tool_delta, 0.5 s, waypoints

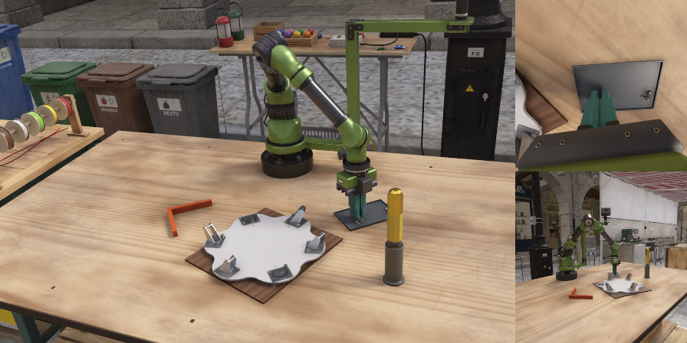R 190 758 1201, 0 100 0, 89 0 45, 6. Camera 783, -5 45 89, 100 10 0

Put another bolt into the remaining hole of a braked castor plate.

R499499508500500499502
